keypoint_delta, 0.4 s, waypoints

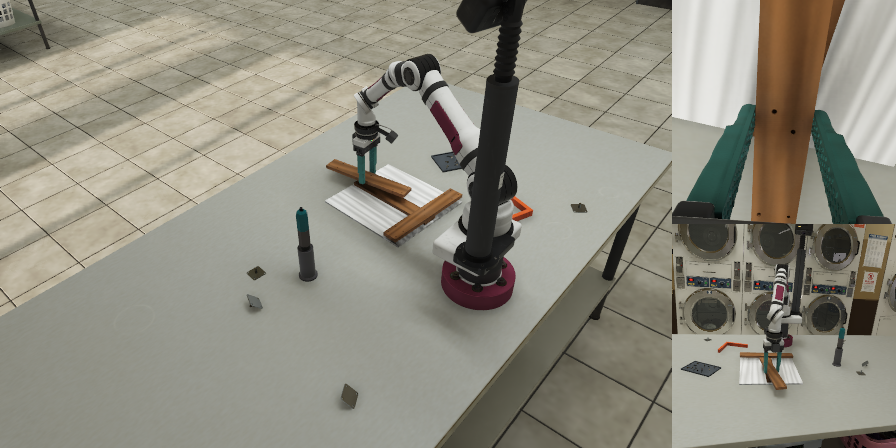R 49 926 1384, 0 100 0, -61 0 -79, 44. Camera 975, -3 62 78, 100 5 0

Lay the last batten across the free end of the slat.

R503500495509500476491500528
